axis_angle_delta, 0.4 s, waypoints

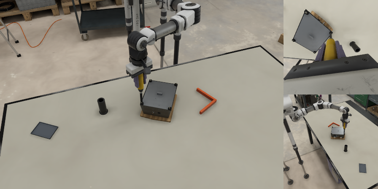R 773 -327 232, 1 1 -100, 34 -94 0, 30. Base. Camera 1526 -526 954, -67 18 -72, 30 95 -4

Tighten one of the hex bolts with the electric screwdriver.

position: 0.0 0.0 -0.2; gripper: 2.0
base: 0.0 0.0 0.0
